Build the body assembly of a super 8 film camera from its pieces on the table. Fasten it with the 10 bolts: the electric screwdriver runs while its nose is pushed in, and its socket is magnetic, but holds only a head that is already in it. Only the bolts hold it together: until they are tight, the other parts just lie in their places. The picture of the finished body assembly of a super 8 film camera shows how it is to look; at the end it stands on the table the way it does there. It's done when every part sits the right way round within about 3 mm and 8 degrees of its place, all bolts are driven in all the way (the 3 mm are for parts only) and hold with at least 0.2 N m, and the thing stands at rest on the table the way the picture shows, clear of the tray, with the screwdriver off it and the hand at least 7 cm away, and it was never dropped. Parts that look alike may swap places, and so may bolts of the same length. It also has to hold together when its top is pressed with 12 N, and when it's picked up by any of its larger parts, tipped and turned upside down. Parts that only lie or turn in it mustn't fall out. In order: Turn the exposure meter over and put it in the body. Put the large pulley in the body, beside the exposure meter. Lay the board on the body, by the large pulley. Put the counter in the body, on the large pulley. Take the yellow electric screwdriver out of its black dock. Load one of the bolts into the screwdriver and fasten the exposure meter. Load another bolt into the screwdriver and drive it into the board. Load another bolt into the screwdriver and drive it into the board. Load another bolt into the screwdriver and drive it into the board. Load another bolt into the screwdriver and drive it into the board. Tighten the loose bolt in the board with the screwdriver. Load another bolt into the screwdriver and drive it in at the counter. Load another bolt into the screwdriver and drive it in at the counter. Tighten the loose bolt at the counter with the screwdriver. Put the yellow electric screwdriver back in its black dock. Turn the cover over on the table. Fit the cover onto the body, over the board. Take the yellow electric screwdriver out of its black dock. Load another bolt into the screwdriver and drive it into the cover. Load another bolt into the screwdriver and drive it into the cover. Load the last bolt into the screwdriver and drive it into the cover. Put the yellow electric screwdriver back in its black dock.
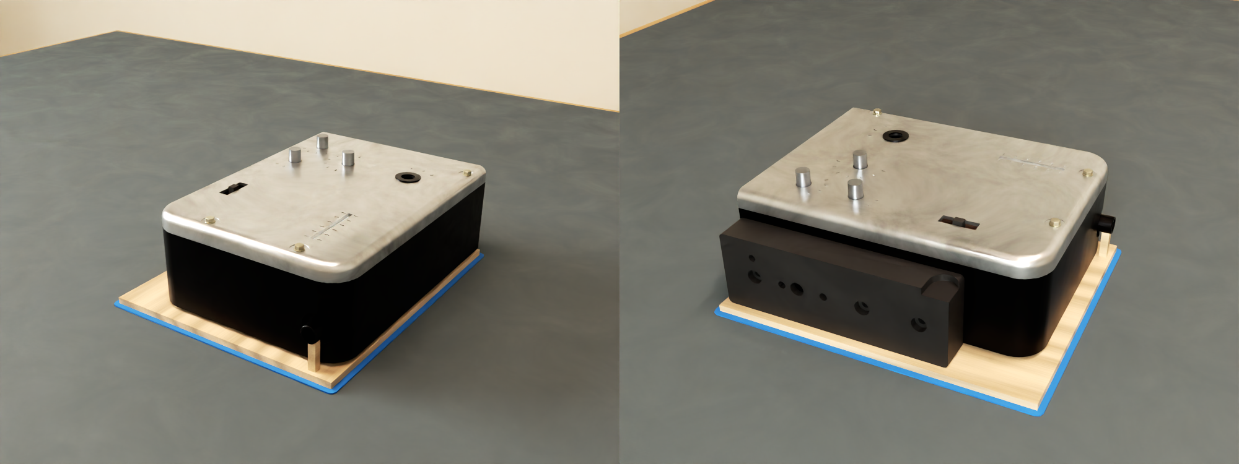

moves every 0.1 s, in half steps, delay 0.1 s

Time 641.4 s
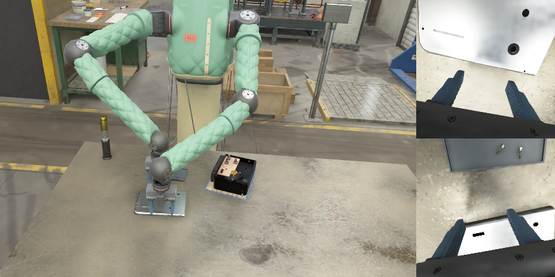C531 R459755571501600500600499498070e371626627 L466755523501600500600499498070e550668616

R503524496 L503522509
R503518496 L503514509
R501510494 L502510511
R501506494 L502504512
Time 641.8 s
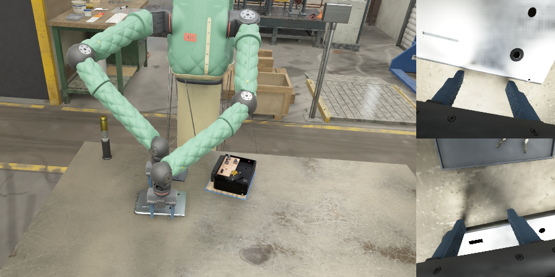C531 R460761570501600500600499498070e373629626 L466761524501600500600499498070e549669617

R501502492 L502500512
R500502488 L502500514
L501500516
R500500486
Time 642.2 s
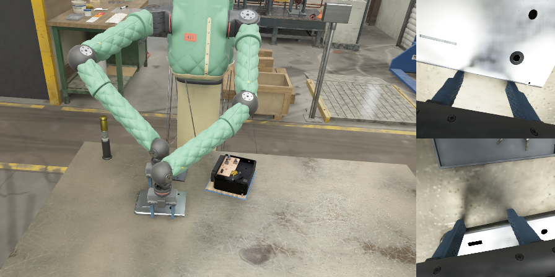C531 R460761569501600501600499498070e374630626 L466761525501600498600499499070e550670617

hold
hold
hold
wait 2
R500498486
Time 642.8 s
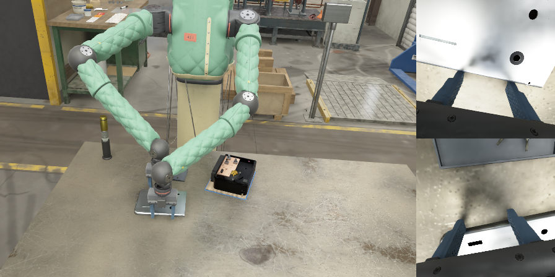C531 R460761569501600502600499498070e374631626 L467761525501600497600499499070e551670617

R500492486494500501500 L501494516
R504482488494498501500 L505486519506500499500
R508470491494496501500 L511474522506498499500
R513454496494494499500 L518460525504496501500
R520440499494492499500 L528450529504492501500
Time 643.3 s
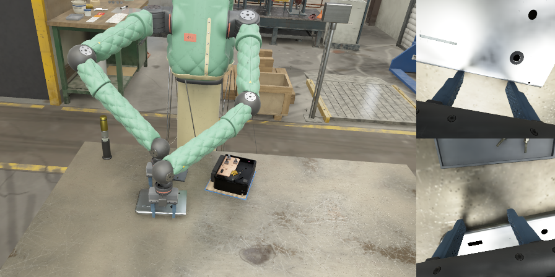C531 R460760569501600502600499500070e374629626 L468759525502600498600498501070e554670617

R526434504496488499500 L539444533506488501500
R529434507496484499500e512470492 L546442538506486501500e555488497
R533438510496482499500 L554442543506482501500
R538442513496480499500 L557444548506480501500
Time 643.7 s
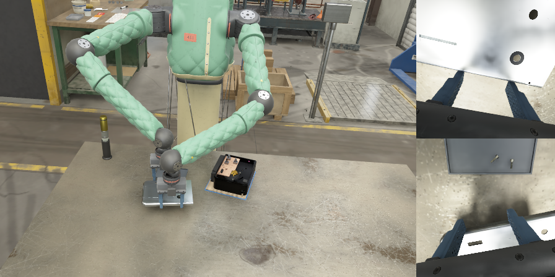C531 R464748573501600502600499510069e373622625 L477748529502600498599498511070e569666616

R542448513496478499500 L562452551506480503500
R545456512494476497500 L568466554506478503500
R549464512494474497500 L576478557506474501500
R552474517496472497500 L581484562506474501500e579506527
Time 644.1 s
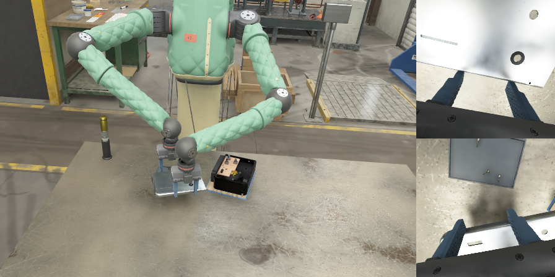C531 R472739577500600502596499526069e375616624 L491739537502600498596499527070e589665618

R554486517496472499500 L583488564506474503500
R554490517496472499500 L578494566506472503500
R556492517496470497500 L580498568506472501500
R556494517496472497500e546508481 L576496565506474501500
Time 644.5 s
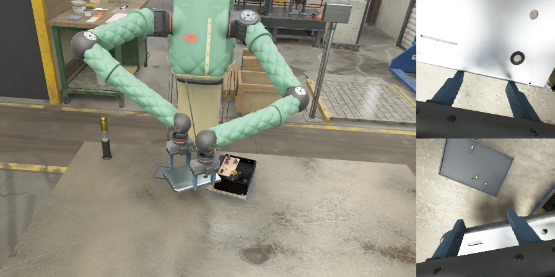C531 R482737583500600502588499547069e381615621 L509737547502600499588499548070e609665626

R560494516496472497500 L577494563504474503500
R562494515496472497500 L574496565504472503500
R562494515496472497500 L572496565504472503500e563500545
R562494514497472495500 L570494564504472503500
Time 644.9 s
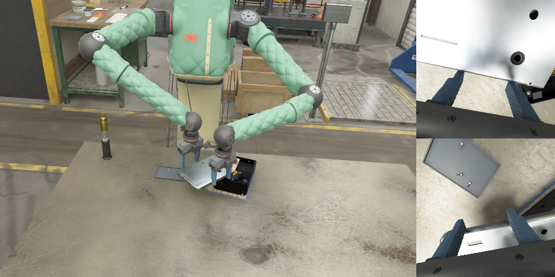C531 R493737587499600502576499565069e390615618 L527737559502600499575499566070e627666637

R562496514497470495500 L568494566504472503500
R560498514498470498500 L566494568504472503500
R564494515498472498500 L566494568504472503500
R567492513497472495500 L564496567504472503500
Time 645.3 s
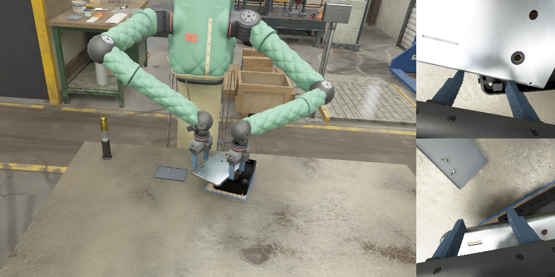C531 R505737591499600502559499581069e399616615 L544736571502600500559499581070e644664649

R567492513497472495500 L558498564504472503500
R558498516498474498500 L559502559502474500500
R548502514500476498500e552514490 L555504550502476500500
R536506512500482498500 L542506538502482500500
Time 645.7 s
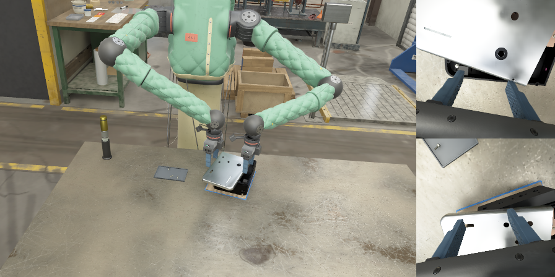C531 R518737594500600501541499591070e410618613 L558736583501600501541499591070e656662662

R527508509498488500500 L530508525500488500500e517494521
R513510504498492500500 L515510517500492500500
R504508503 L507508509
R499510504 L501508504
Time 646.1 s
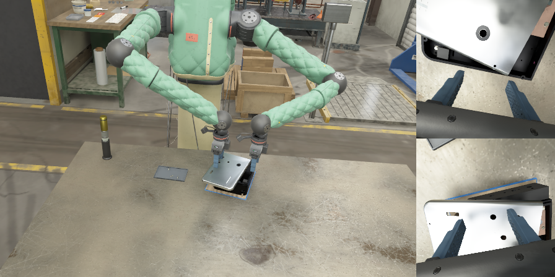C531 R524738595500600501532499595070e416618612 L565739589500600501531499595070e662660669

R500510502 L500504500
hold
hold
hold
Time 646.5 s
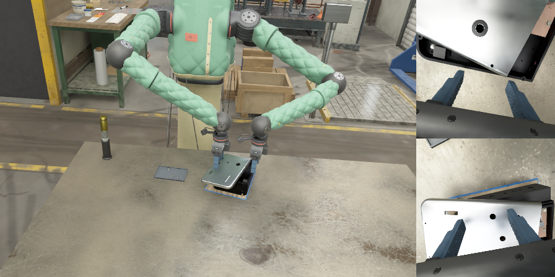C531 R524740595501600501531499595070e417620611 L566740589500600502531498595070e662661669

R497498504
hold
hold
hold
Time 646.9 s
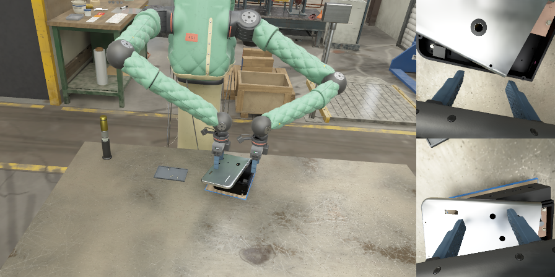C531 R525740595501600501531499595069e417619611 L566740589500600502531498595070e662661669

hold
hold
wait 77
R497498504
R499498504
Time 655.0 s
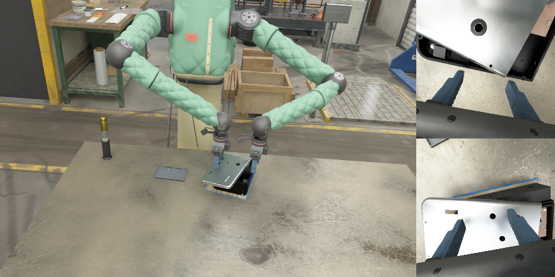C531 R524740595501600501531499595070e416619612 L566740589500600502531498595070e662661669

R499496504
R499496504
R500496502
R500496502
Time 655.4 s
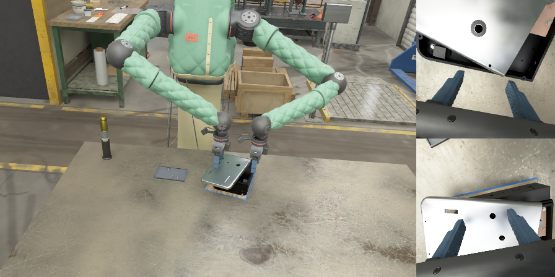C531 R525740595501600501531499595069e417619611 L566740589500600502531498595070e662661669

hold
R497494504
hold
R498496502
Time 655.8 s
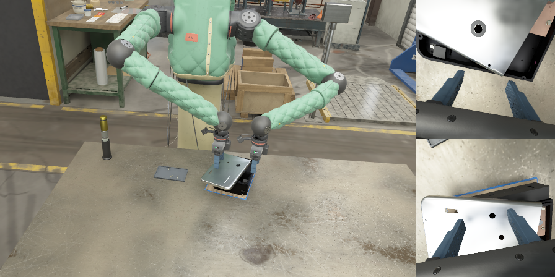C531 R525739595501600501531499595070e417619611 L566740589500600502531498595070e662661669

R500496502
hold
R498496500500500500500
R498494500
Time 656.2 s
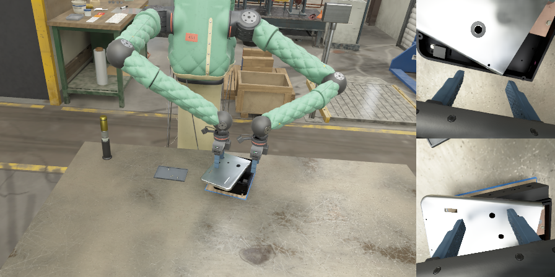C531 R525739595501600501531499595070e417619611 L566740589500600502531498595070e662661669

R498494502
R497494504
R497494504
R497494504
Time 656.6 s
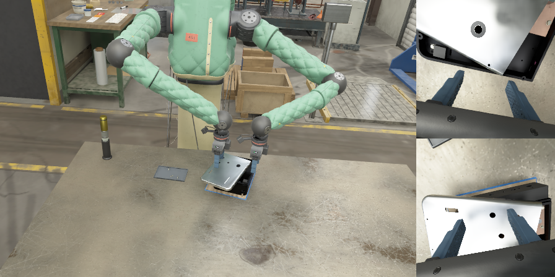C531 R525738595501600501531499595070e416618611 L566740589500600502531498595070e662661669

hold
R498494502
R498492500
R498490500
R498484502
